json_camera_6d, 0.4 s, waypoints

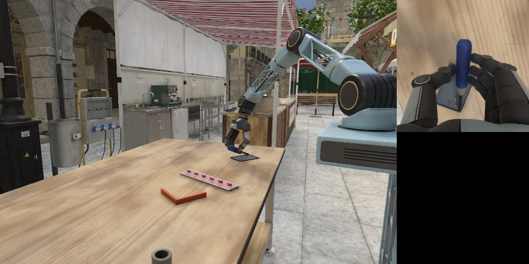R 217 94 1539, -25 96 -14, -75 -10 66, 25, tips 0 -26 175, 30 23 178, 0 23 177, -30 23 177. Base. Camera 1177, 0 -99 -16
{"arm": {"position": [0.217, 0.094, 1.539], "rotation": [-0.612, -0.274, -0.742, -0.749, -0.100, 0.655], "gripper": 0.025, "thumb": [0.000, -0.026, 0.175], "index": [0.030, 0.023, 0.178], "middle": [0.000, 0.023, 0.177], "ring": [-0.030, 0.023, 0.177]}, "base": [0.000, 0.000, 0.000]}

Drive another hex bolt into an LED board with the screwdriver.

{"arm": {"position": [0.217, 0.092, 1.539], "rotation": [-0.604, -0.275, -0.748, -0.755, -0.104, 0.647], "gripper": 0.011, "thumb": [0.000, -0.002, 0.166], "index": [0.030, 0.009, 0.173], "middle": [0.000, 0.010, 0.173], "ring": [-0.030, 0.009, 0.172]}, "base": [0.000, 0.000, 0.000]}
